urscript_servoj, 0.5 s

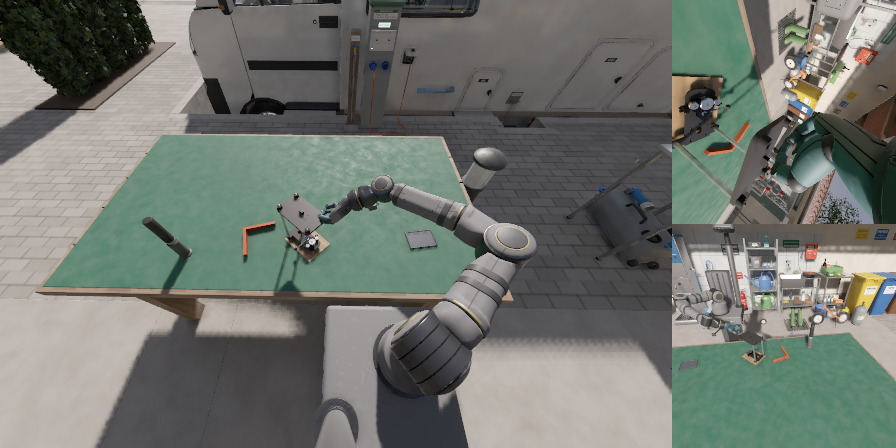R joints 53 83 81 105 -22 47 -158, 464 217 223, 50 74 -45, -86 49 -14, 0, tips 15 33 90, 16 44 92, 5 37 59. Torso joints 598. Base. Head 1 55. Camera 12 160 799, 57 1 -82, 2 -100 0
servoj([0.9184, 1.4447, 1.4188, 1.8268, -0.3860, 0.8181, -2.7627])
rq_move(255)
set_thumb([0.015, 0.033, 0.090])
set_index([0.016, 0.044, 0.092])
set_middle([0.005, 0.037, 0.059])
set_torso([0.598])
set_base([0.000, 0.000, 0.0000])
set_head([0.0191, 0.9582])

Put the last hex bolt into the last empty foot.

servoj([0.9161, 1.4555, 1.4033, 1.8387, -0.3951, 0.7989, -2.7696])
set_thumb([0.015, 0.035, 0.089])
set_index([0.016, 0.043, 0.091])
set_base([0.000, 0.000, 0.0001])
